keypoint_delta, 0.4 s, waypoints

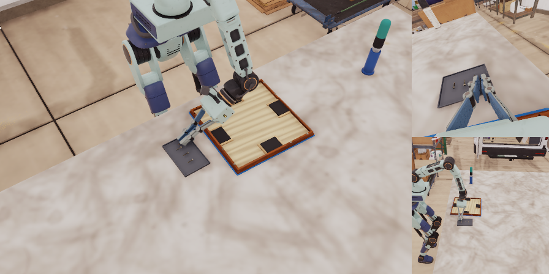R -84 1075 867, -71 57 -40, -49 0 87, 6. Base. Camera 1099, -1 78 63, 100 1 0

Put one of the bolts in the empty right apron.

R500490500499502505504501497 B500500500
